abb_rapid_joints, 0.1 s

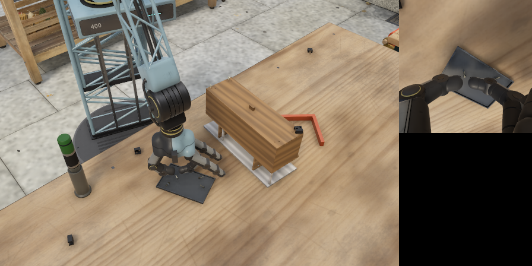R joints 7 48 11 103 -12 30 -63, 715 24 791, -2 4 -100, 29 96 3, 8, tips 0 -17 158, 30 125 157, 0 15 160, -30 125 157. Torso joints 505. Base. Camera 1377 -184 1638, -65 28 -71, 39 92 0
MoveAbsJ [6.9,48.2,10.7,103.3,-11.6,30.4,-62.8], vmax, fine, tool0;
g_MoveTo 8.2;
Set_thumb [0.0,-16.8,158.0];
Set_index [30.3,124.5,157.0];
Set_middle [0.0,14.7,160.1];
Set_ring [-30.3,124.5,156.7];
Set_torso [505.2];
Set_base [0.0,0.0,0.0];

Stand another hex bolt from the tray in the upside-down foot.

MoveAbsJ [6.9,48.2,10.7,103.3,-11.7,30.3,-63.0], vmax, fine, tool0;
Set_thumb [0.0,-16.5,158.2];
Set_index [30.3,124.4,157.3];
Set_middle [0.0,14.8,160.6];
Set_ring [-30.3,124.3,156.9];
Set_base [0.1,0.0,0.0];
